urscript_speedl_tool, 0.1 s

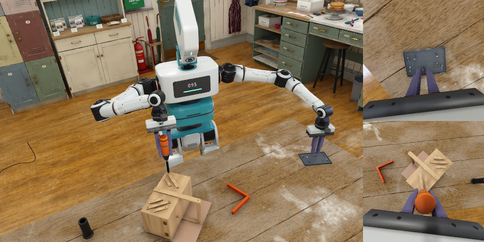R -135 810 984, 5 97 -25, -98 0 -20, 37. L 668 1057 1227, 0 100 0, -100 0 -6, 17. Base. Camera 1854, -4 55 84, 100 8 0

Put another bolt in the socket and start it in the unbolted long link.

speedl(in_tool([-0.002, 0.001, 0.005, 0.00, 0.00, 0.00]), a=5) # right
rq_move(254) # right
speedl(in_tool([0.000, 0.000, 0.000, 0.00, 0.00, 0.00]), a=5) # left
rq_move(220) # left
set_base([0.000, 0.000, 0.00])
